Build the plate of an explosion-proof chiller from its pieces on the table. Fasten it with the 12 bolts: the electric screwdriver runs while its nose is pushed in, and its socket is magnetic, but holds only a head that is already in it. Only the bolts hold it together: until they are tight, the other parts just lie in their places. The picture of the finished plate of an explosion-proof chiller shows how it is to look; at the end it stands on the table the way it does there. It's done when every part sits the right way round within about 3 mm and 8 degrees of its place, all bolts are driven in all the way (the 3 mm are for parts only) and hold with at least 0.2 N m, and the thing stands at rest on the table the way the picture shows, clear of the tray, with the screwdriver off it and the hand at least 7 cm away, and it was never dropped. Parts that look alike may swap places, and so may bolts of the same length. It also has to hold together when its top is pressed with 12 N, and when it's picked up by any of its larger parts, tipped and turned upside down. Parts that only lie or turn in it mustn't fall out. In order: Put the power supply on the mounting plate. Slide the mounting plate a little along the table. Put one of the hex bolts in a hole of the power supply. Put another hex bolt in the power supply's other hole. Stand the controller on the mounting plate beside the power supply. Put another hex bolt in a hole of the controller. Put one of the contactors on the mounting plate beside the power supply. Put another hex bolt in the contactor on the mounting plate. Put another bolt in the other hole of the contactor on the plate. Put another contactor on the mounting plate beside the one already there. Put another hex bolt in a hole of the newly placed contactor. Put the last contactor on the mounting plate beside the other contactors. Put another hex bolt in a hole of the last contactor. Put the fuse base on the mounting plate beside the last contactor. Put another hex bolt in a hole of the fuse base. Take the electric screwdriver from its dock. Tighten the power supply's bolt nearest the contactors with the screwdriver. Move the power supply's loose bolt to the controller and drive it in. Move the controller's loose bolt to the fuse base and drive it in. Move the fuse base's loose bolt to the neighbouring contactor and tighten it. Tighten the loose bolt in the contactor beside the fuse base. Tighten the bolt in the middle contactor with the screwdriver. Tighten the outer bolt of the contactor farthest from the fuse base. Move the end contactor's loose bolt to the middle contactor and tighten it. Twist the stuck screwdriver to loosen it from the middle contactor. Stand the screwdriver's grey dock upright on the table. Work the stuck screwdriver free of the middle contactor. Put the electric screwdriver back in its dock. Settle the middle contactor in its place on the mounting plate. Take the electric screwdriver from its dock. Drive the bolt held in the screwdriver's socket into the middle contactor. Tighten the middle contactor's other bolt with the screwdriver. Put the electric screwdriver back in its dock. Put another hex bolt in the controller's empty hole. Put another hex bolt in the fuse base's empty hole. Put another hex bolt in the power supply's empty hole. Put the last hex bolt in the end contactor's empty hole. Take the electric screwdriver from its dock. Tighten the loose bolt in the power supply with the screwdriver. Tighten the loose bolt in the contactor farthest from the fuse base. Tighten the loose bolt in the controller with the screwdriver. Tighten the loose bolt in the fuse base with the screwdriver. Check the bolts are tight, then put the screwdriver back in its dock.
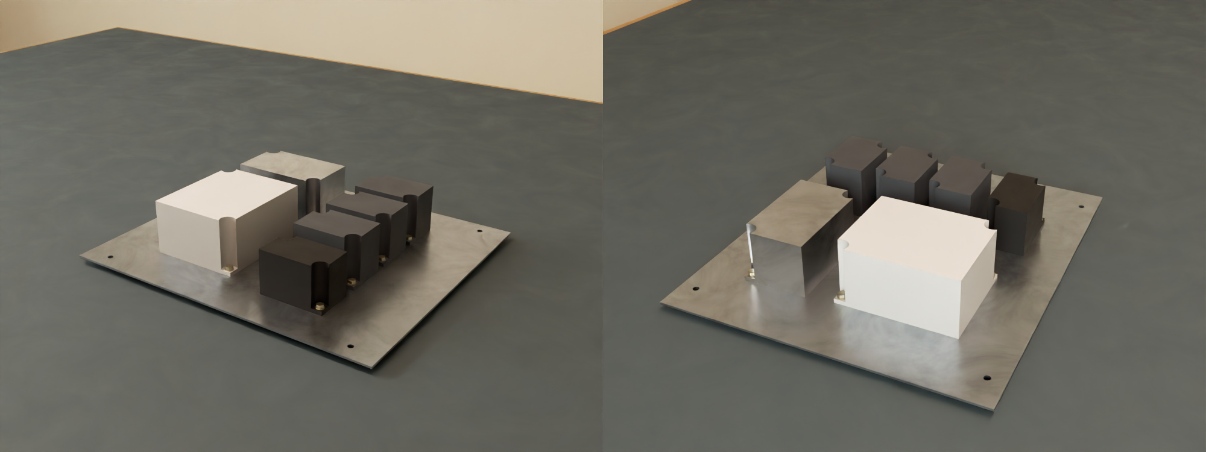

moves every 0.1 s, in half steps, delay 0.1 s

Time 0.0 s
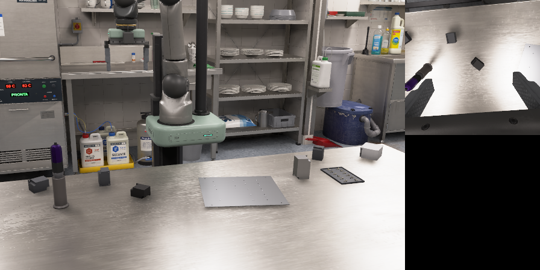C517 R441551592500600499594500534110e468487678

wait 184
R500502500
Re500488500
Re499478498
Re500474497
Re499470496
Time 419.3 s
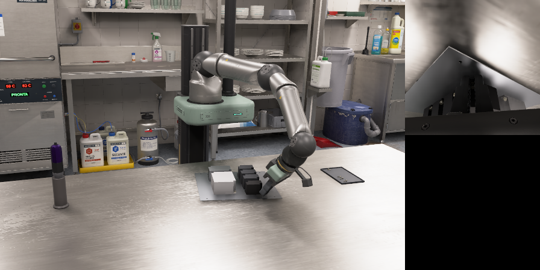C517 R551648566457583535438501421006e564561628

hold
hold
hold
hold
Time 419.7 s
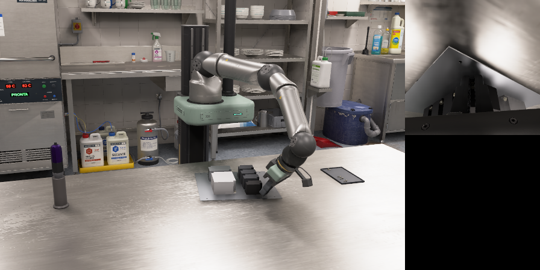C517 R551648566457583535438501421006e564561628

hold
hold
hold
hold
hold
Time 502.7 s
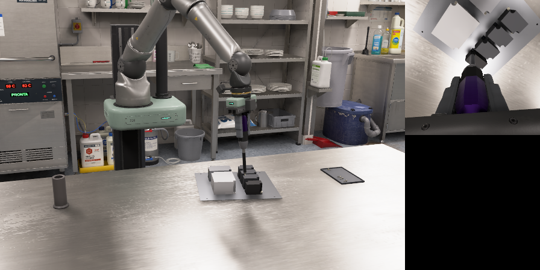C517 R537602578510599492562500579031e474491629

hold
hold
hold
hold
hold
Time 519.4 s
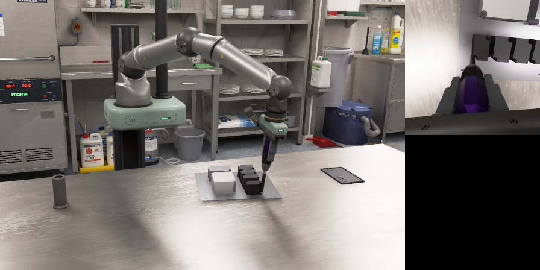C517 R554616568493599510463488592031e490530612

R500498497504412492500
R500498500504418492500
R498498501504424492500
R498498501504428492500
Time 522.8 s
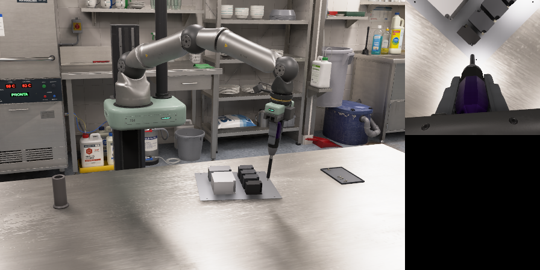C517 R560602564494600505559499581031e494527617

hold
hold
hold
hold
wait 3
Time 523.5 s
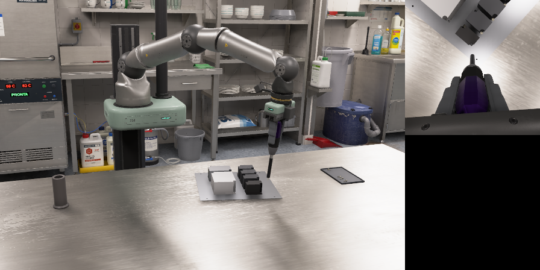C517 R560602564494600505562499579031e494527617

hold
hold
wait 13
R492498506
R483498517497500497500
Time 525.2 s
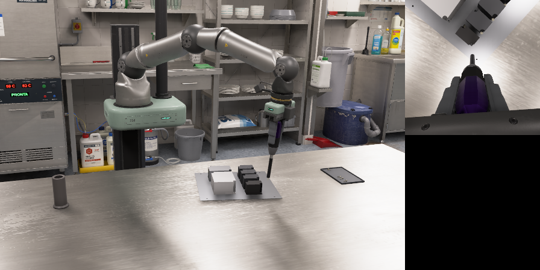C517 R560602564494600505562499579031e494527617

R467496533494500492500
R449496548494500490500
R437494561492502488500
R430494569491502489500
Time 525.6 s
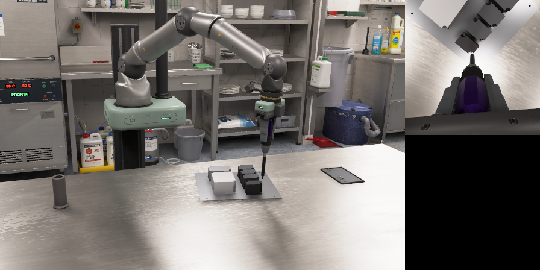C517 R553602571500600501562499579031e487510621

R435496568492500491500
R443498559492500491500
R458500543495500494500
R472498529497500497500
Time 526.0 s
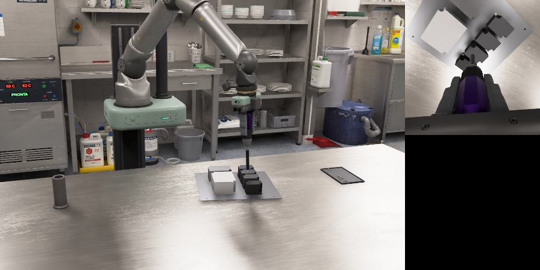C517 R540602585509599494562499578031e475490632

R486498514
R495498504500500500500
hold
hold
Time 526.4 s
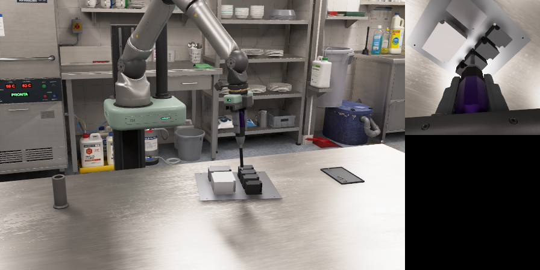C517 R536601589510599492562499578031e473486635

hold
hold
hold
hold
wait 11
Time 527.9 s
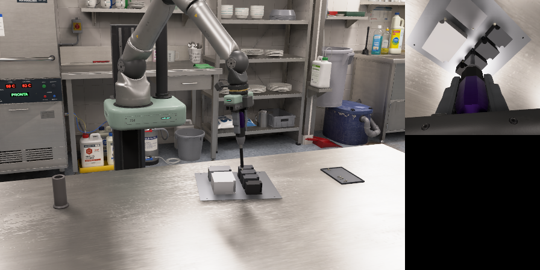C517 R536601589510599493562499578031e473486635

hold
hold
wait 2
R498500501
R500508500
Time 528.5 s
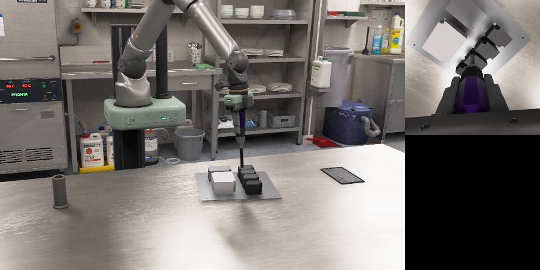C517 R536602589510599493562499578031e473486635

R502518499
R502534499
R500544497
R503542497
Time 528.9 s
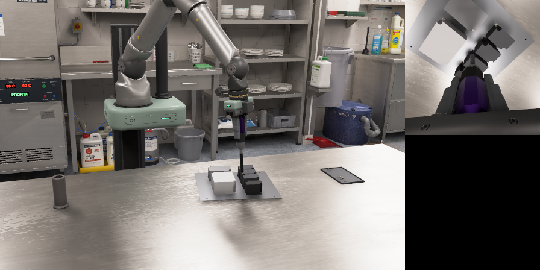C517 R536608589510599493562499579031e475489633

R506532498
R504520499
R502512499
R502508499
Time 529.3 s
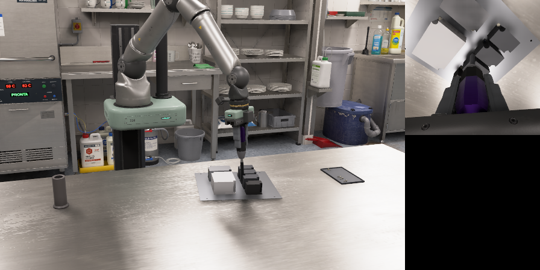C517 R537614589510599493562499579031e478493630

R503504500
R501502502
hold
R499500498
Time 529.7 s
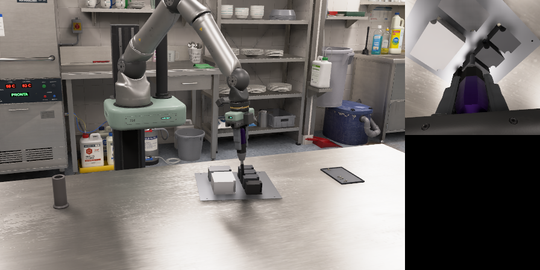C517 R537616589510599493562499579031e479494630

hold
R500498500
hold
hold
hold
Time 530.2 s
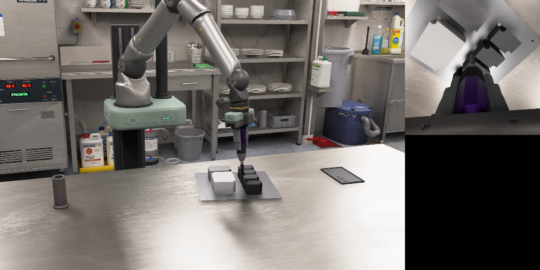C517 R537616588510599493562499579031e479494630

hold
hold
hold
R502500499501500502500
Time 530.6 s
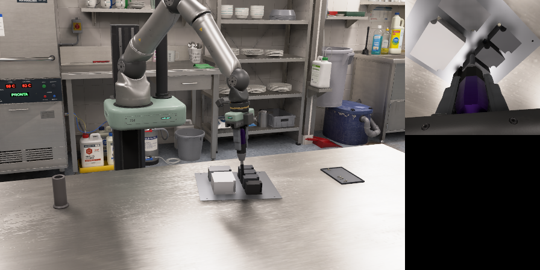C517 R537616588510599493562499579031e479494630

hold
R502502499501500502500
R502502499501500502500
R502504499501500502500
